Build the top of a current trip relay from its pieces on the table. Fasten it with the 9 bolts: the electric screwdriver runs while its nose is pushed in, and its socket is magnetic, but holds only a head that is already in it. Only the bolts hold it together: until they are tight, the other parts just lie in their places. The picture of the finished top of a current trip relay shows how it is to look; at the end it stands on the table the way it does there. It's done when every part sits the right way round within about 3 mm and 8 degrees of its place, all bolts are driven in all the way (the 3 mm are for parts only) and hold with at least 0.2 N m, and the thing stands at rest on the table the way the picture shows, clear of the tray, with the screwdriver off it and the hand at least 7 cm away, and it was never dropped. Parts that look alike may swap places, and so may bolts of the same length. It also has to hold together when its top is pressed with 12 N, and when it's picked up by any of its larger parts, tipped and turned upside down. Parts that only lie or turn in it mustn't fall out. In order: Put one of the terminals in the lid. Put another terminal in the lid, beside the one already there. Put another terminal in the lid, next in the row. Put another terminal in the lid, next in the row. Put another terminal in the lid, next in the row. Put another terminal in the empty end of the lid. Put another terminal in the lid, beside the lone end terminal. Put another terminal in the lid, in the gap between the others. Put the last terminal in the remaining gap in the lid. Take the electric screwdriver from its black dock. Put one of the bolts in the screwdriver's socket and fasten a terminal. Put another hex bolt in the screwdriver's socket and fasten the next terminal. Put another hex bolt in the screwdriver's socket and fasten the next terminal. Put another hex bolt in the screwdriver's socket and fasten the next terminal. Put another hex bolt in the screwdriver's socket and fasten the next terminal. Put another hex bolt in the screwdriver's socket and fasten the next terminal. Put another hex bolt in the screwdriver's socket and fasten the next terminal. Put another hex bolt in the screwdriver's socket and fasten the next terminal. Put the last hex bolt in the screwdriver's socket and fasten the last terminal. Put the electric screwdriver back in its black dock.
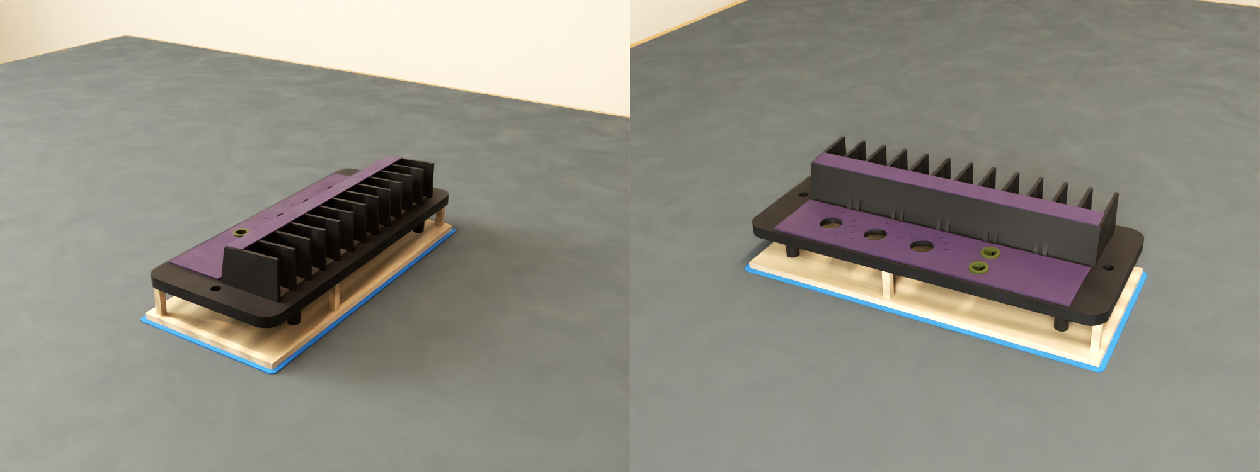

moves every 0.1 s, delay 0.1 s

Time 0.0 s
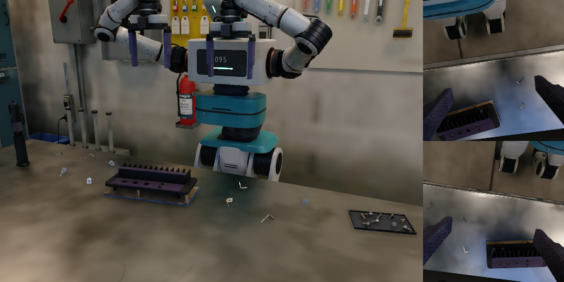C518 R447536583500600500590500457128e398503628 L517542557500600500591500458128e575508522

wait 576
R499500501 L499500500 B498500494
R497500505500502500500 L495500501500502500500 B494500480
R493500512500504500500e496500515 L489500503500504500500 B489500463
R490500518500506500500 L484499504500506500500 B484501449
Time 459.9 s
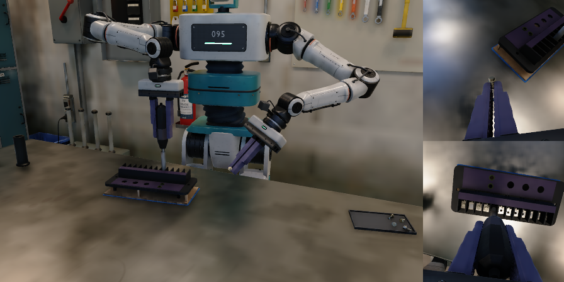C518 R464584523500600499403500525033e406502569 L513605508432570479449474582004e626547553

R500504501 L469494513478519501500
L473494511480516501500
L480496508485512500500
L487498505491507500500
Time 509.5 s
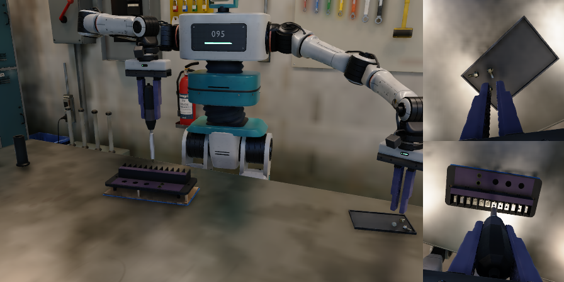C518 R455569525501600500403501526033e399499576 L624616464500600500430500571010e619533537

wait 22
R500499500
R500502500 L499502499
R499506500 L499505499
R500510500 L498508498
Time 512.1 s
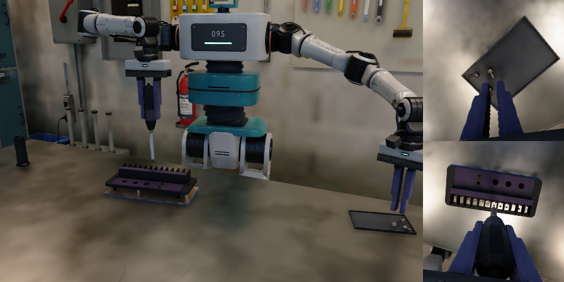C518 R455570525501600500403501526033e399499576 L624617464500600500430500571010e618533537

R500512500 L497511497
R500512500 L498512498
R500512501 L499512500500499500500
R500510501 L499510500
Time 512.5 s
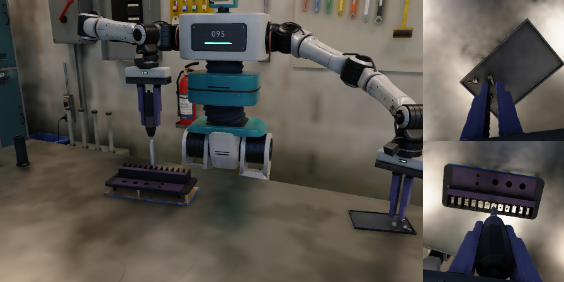C518 R455576525501600500403501526033e399502575 L623622463500600500430500571010e614535535

R500507500 L500507500
R500504500 L500505500
R501502500 L500503500
R501501500
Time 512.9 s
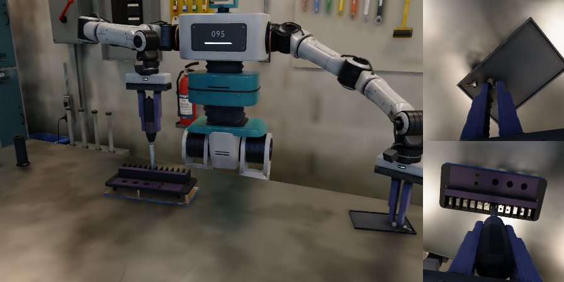C518 R455579525501600500403501526033e399503575 L622625463500600500429500571010e612536534

R500501500 L500500500500500500489
R499500501
hold
R500499499
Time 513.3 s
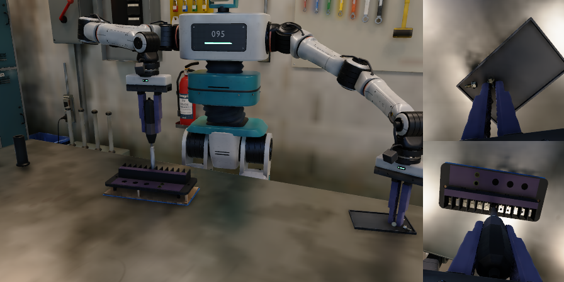C518 R455580525501600500403501526033e399504575 L622625463500600501429500571004e612536534

hold
R501499499
R502499500
R502499501
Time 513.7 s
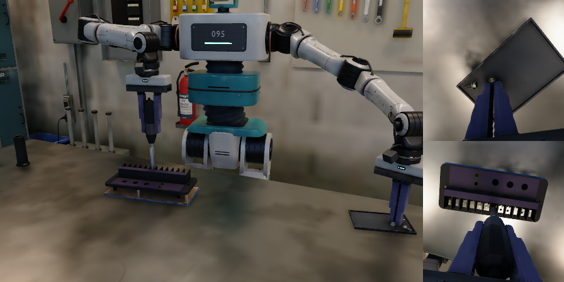C518 R455580525501600500403501526033e399504575 L622625463500600500429500571004e612536534

R501498503
R499498503
R497499503
R497500500
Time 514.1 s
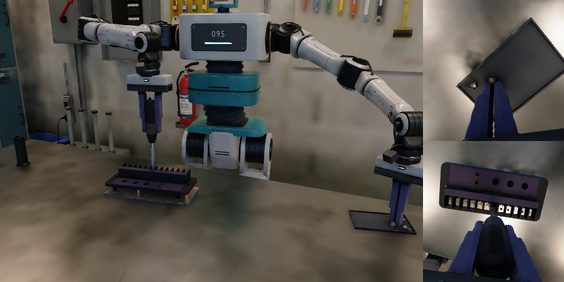C518 R455580526501600500403501526033e399504576 L622625463500600500429500571004e612536534

R498500497
R499500496
R501500497
R503500500
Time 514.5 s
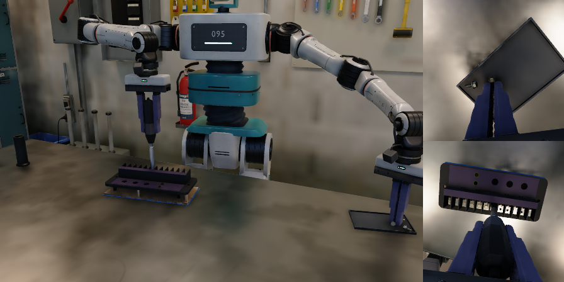C518 R454580525501600500403501526033e399504575 L622625463500600500429500571004e612536534

R502501501
R501501502
R499502501
hold
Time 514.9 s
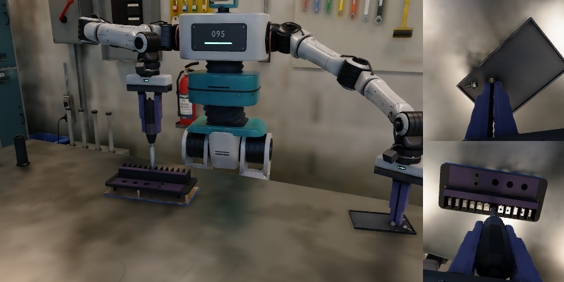C518 R455580525500600499403500526033e399504575 L622625463500600500429500571004e612536534

hold
R500501501
hold
hold
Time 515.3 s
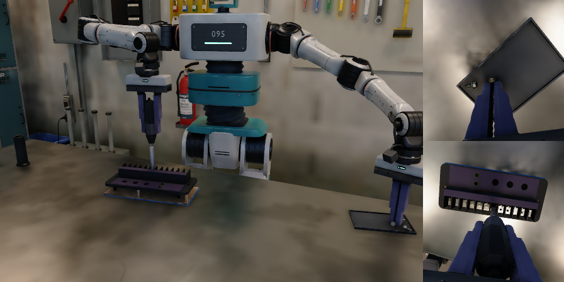C518 R455580525500600499403501526033e399504575 L622625463500600500429500571004e612536534

R500500501
R500498501
R500496501
hold
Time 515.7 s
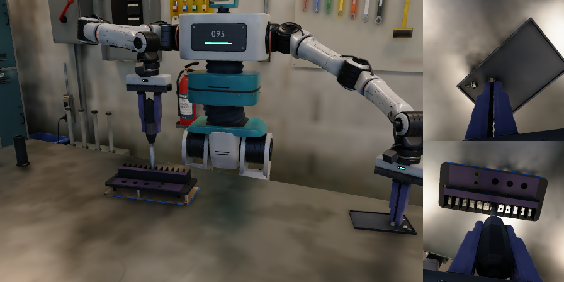C518 R455580525501600500403501526033e399504576 L622625463500600500429500571004e612537534

R500498499 L501500500
R500500499
R500501500
hold
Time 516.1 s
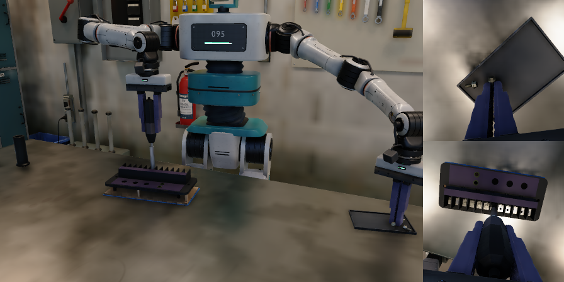C518 R455580525501600500403501526033e399504575 L623625463500600500429500571004e612536534

hold
R500499499
hold
R502499499
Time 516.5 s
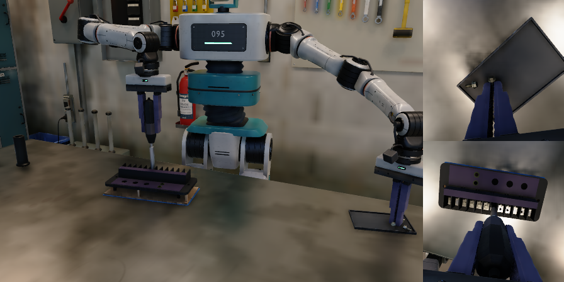C518 R455580525501600500403501526033e399504575 L623625463500600500429500571004e612536534

R503499500
R502500502 L500500500
R501500503
R499500503
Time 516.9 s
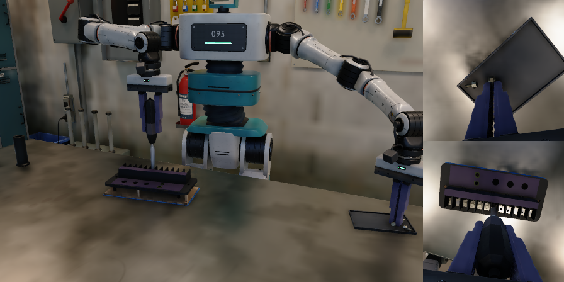C518 R455580525500600499403500526033e399504575 L623625463500600500429500571004e612536534

R497500502
R497500499
R498500497
R501500496
